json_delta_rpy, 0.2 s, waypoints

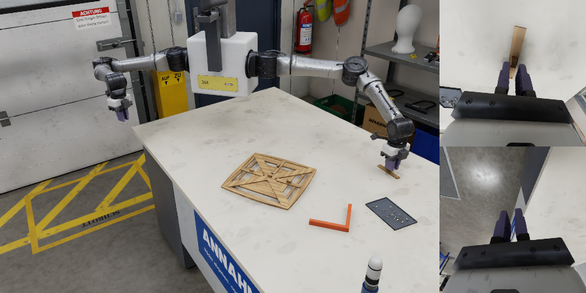R 409 -339 199, 0 0 -100, -97 25 0, 13. L 220 808 37, 0 0 -100, -70 71 0, 15. Base. Camera 1607 679 896, -78 -36 -51, -38 92 -6

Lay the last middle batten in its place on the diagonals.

{"right": {"position": {"x": 0.1, "y": -0.1, "z": 0.1}}, "left": {"position": {"x": -1.5, "y": -1.7, "z": -13.0}, "rotation": {"roll": 0.0, "pitch": -0.1, "yaw": 0.0}}, "base": {"forward": 0.1, "left": 0.2, "turn_left": 0.0}}
